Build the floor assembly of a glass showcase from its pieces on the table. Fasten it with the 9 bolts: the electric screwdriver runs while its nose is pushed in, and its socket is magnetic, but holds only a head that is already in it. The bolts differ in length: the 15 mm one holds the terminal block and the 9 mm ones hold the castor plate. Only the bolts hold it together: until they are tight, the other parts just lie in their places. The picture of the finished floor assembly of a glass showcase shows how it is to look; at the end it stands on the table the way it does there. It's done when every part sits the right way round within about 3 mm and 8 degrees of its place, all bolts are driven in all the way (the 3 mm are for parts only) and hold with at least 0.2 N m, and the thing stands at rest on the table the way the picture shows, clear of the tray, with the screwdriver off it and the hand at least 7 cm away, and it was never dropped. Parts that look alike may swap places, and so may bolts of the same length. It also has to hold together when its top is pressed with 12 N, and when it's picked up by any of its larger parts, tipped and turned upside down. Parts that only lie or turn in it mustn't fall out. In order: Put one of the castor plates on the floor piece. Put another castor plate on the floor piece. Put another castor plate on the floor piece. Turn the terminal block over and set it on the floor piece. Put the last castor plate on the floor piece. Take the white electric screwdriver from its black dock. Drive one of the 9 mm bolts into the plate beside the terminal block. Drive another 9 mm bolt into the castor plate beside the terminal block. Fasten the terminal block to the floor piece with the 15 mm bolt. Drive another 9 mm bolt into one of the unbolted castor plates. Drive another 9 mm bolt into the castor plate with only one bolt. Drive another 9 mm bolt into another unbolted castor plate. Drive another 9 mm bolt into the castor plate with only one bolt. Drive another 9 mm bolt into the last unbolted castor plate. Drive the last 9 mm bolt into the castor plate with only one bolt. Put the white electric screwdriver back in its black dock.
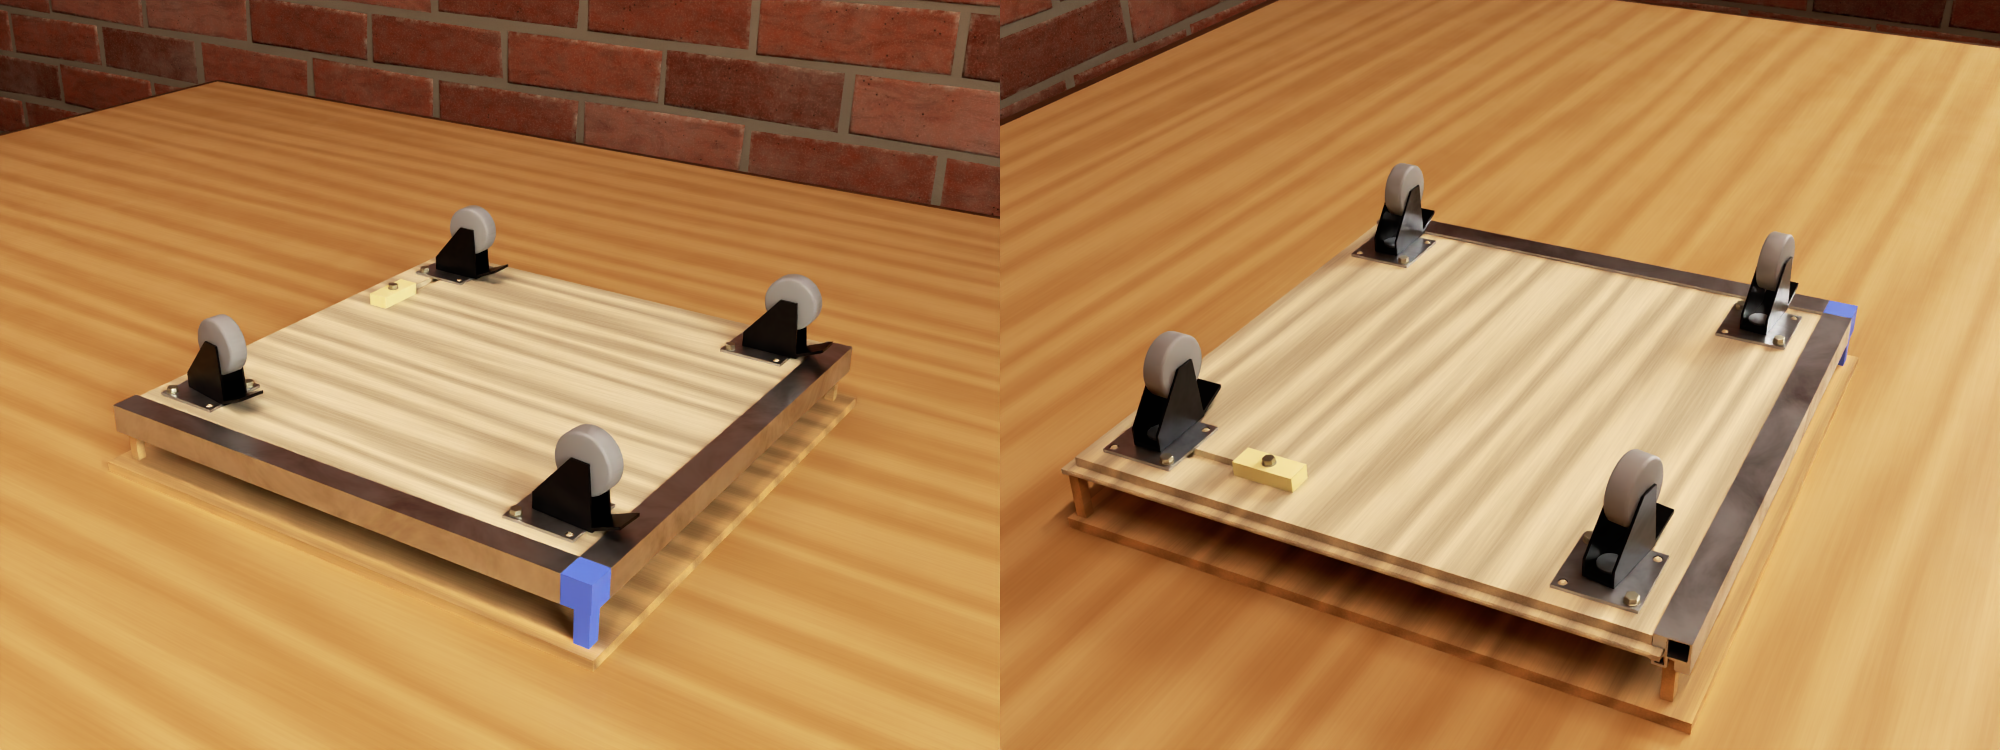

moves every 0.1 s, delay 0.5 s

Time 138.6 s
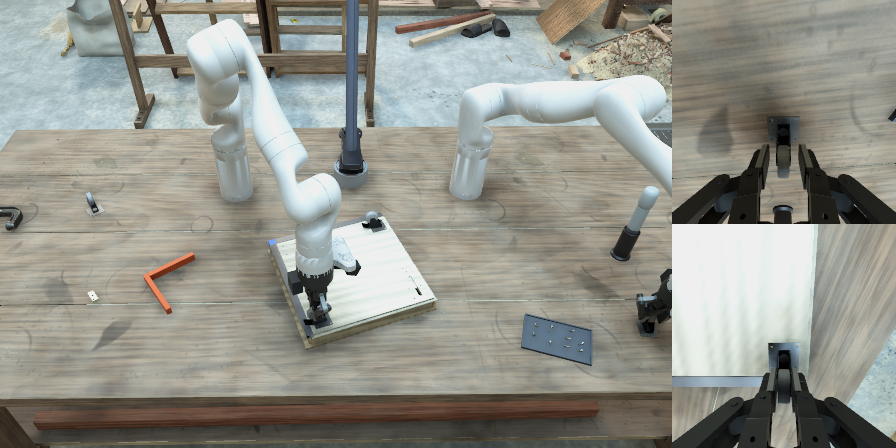C543 R488742439500600501536500407014e446615488 L674750443501597525400499509033e637638483

hold
hold
hold
hold
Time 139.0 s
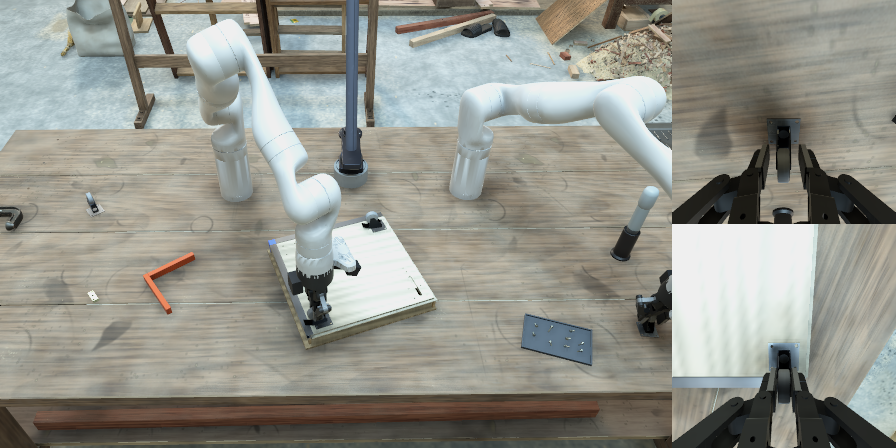C543 R488742439501600500536500407014e446615488 L674751443501597525400499509033e637639483

hold
hold
hold
hold
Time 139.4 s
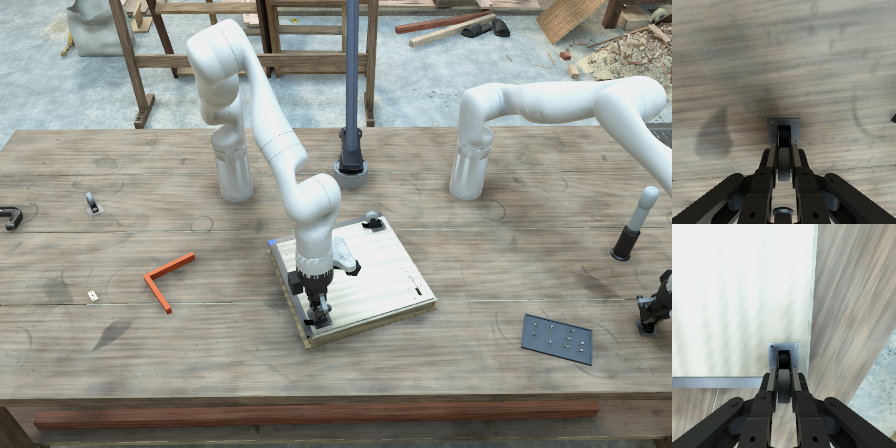C543 R488742439501600500536500407014e446615488 L674751443501597525400499509014e637638483

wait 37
R499501500500500500518
hold
hold
hold
R501499500
R501495500 L500499500
R501488500 L500496500
R499477500 L499491500500499499500
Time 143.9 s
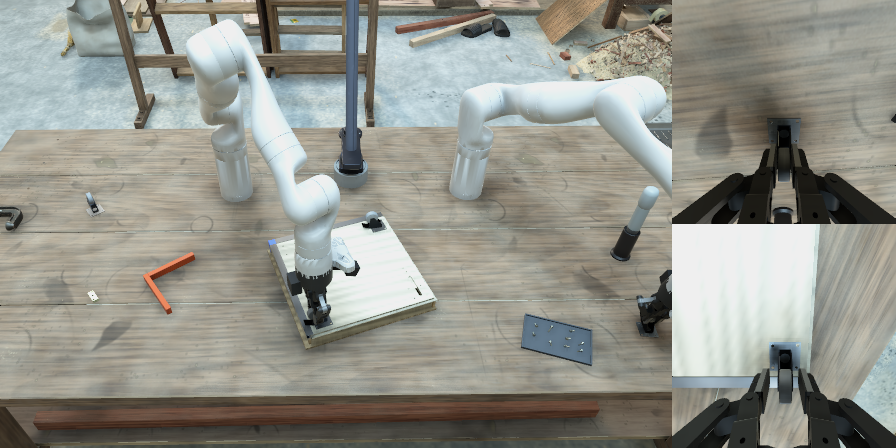C543 R488742439501600501536500407032e446615487 L674751443501597525400499509014e637638483

R496467500 L496486500499498499500
R489465502500499500500 L488483501499495499500
R480470504500498500500 L480483502498492499500
R466482506500498500500 L470485503498488499500
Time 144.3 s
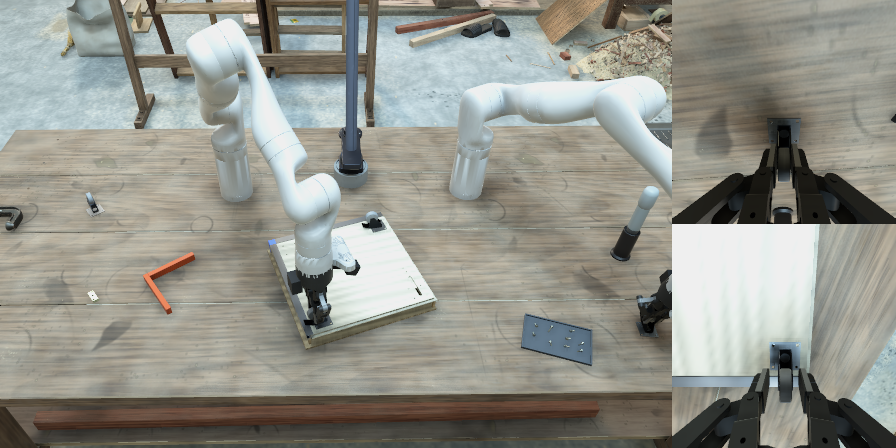C543 R488741439501600501536500407032e446615488 L674751443501597525400499509014e637638483

R455491507500497500513 L463487505498484499500
R449498509501496500500 L458489505497482499500
R447501509501496500500 L457489504497481498500
R446503509501496500500 L457489504498481499500
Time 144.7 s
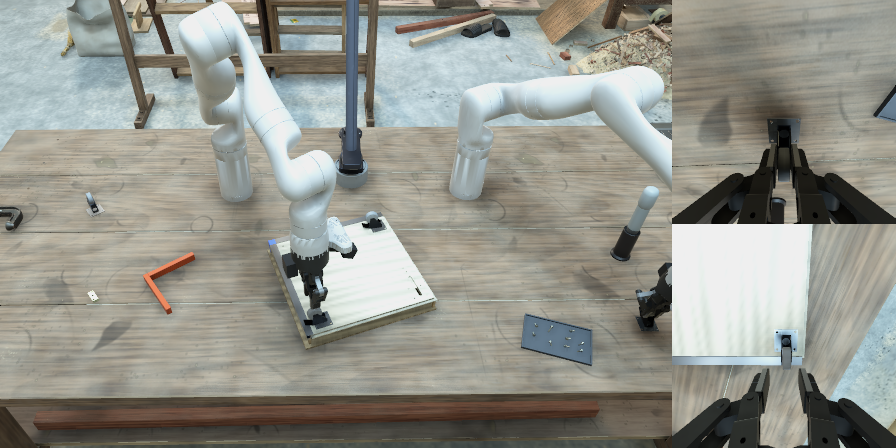C543 R485728439501600500537500407032e443609493 L671745444501597524400501504014e635634484

R445504509500496500500 L457490505498481499500
R445505509500496500500 L457491505498481499500
R445504509500496501500 L456491505498481500500
R446506509501496501500 L457492505498481500500
